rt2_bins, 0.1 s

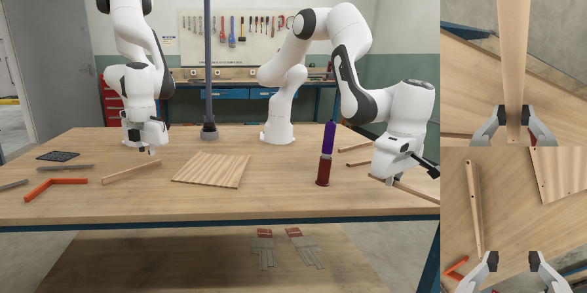R 498 -217 879, 0 0 -100, 63 78 0, 40. L 683 541 836, -1 0 -100, 46 -89 -1, 18. Camera 1343 5 1186, -94 4 -33, 4 100 0

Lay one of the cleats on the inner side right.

0 123 129 119 128 127 122 128 133 115 128 127 128 114 255
